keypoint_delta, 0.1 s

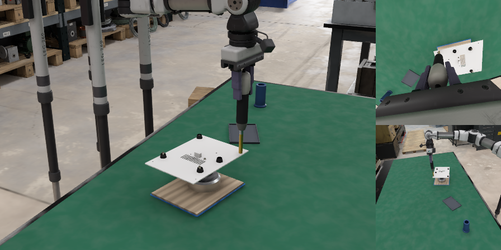R 131 399 1107, 4 100 1, -67 3 -74, 34. Base. Camera 670, 0 40 92, 100 1 0

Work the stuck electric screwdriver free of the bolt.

R495502498496500498510501513 B500500500
